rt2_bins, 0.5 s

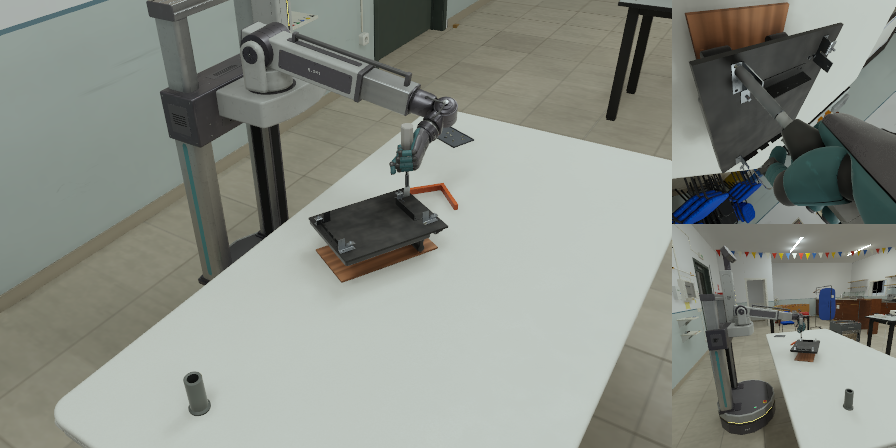R 567 -143 206, -75 -63 -18, 64 -64 -42, 0, tips 36 65 102, 19 31 74, 5 29 74, -8 26 69, -21 27 69. Base. Camera 1379 -1503 1103, -49 66 -57, 82 56 -4

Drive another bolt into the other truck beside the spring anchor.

0 127 128 124 128 128 128 255 128 128 129 128 128 128 128 129 128 128 128 128 128 128 128 128 128 128
